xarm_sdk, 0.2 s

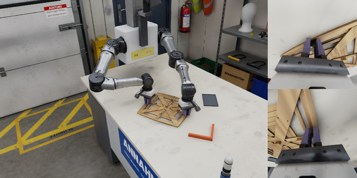R 424 -177 28, 0 0 -100, -91 -42 0, 10. L 671 -45 27, 0 0 -100, -25 -97 0, 16. Base. Camera 1524 -851 896, -77 40 -51, 49 87 -6
right.set_servo_cartesian([423.7, -176.8, 28.4, 179.9, 0.1, -65.4])
right.set_gripper_position(90)
left.set_servo_cartesian([671.3, -44.7, 27.0, 179.9, 0.0, -14.5])
left.set_gripper_position(146)
base.move(0.0, 0.0, 0.0)

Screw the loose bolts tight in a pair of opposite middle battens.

right.set_servo_cartesian([429.4, -171.4, 28.2, 179.9, 0.2, -37.2])
left.set_servo_cartesian([671.4, -44.3, 27.1, 179.9, 0.0, -14.4])
